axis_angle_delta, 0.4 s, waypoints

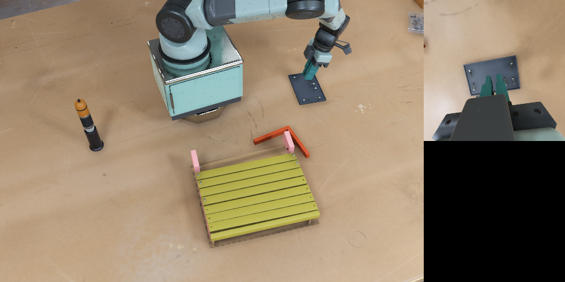R 68 383 60, -4 -27 -96, -99 16 0, 11. Camera 1105 -281 1219, -60 17 -78, 33 94 -5

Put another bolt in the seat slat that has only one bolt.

position: 0.2 2.2 -3.3; rotation: -0.98 0.17 0.05 9.9
